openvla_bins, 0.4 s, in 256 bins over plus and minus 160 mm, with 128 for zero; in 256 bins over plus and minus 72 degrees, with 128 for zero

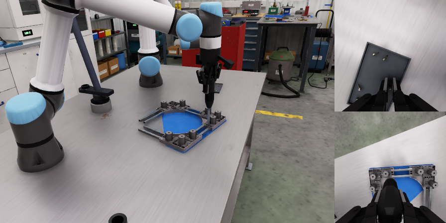R 163 -99 971, 5 90 44, -70 34 -63, 34. L 239 -161 1453, 5 92 38, -100 6 0, 8. Camera 1283, -4 -90 -43

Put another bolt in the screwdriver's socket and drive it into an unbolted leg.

128 128 128 128 128 128 73 128 131 129 128 128 128 27
